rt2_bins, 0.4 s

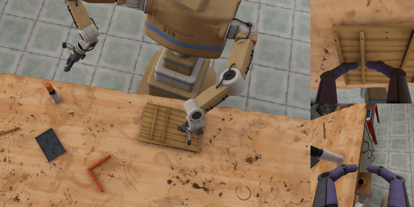R 393 -521 89, 45 -48 -75, -89 -28 -35, 20, tips 0 -19 130, 0 18 131. L 482 194 51, -10 -2 -99, 18 -98 0, 16, tips 0 17 130, 0 -16 130. Base. Camera 1037 183 1742, -35 -11 -93, -36 93 2

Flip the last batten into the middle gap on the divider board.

0 119 97 106 145 129 79 214 128 128 128 128 128 128 127 128 135 128 128 128 221 128 128 128 128 128 128 128 128 128
